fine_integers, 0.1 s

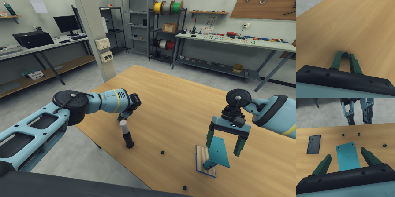R 356 -275 180, -60 12 -79, 21 98 -1, 92. L 570 257 16, -4 57 -82, 100 7 0, 26. Base. Camera 173 9 604, 72 8 -69, 11 -99 0
35646,-27451,18005,-2716,-24661,-793,9177,57010,25702,1557,-17936,-19295,-5693,2582,0,0,0

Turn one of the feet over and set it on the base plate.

35627,-27450,17980,-2717,-24659,-792,9177,57011,25705,1480,-17883,-19358,-5725,2582,-13,-4,0
